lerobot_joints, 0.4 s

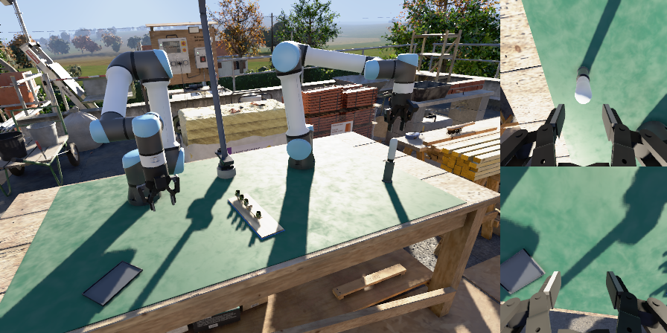R joints -8 -12 127 115 90 -18, 439 -339 172, -1 0 -100, -17 99 0, 60. L joints -55 -9 109 100 89 -65, 412 687 275, 2 0 -100, -17 -99 0, 50. Camera 1313 -317 676, -85 29 -43, 35 94 -5
{"right_j1.pos": -8.4, "right_j2.pos": -12.3, "right_j3.pos": 127.4, "right_j4.pos": 115.0, "right_j5.pos": 89.9, "right_j6.pos": -18.2, "right_grip.pos": 70, "left_j1.pos": -55.0, "left_j2.pos": -8.9, "left_j3.pos": 108.8, "left_j4.pos": 99.8, "left_j5.pos": 88.8, "left_j6.pos": -64.9, "left_grip.pos": 58}

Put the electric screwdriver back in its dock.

{"right_j1.pos": -8.4, "right_j2.pos": -12.3, "right_j3.pos": 127.4, "right_j4.pos": 115.0, "right_j5.pos": 89.9, "right_j6.pos": -18.2, "right_grip.pos": 70, "left_j1.pos": -55.1, "left_j2.pos": -9.3, "left_j3.pos": 105.5, "left_j4.pos": 95.8, "left_j5.pos": 88.8, "left_j6.pos": -64.9, "left_grip.pos": 58}
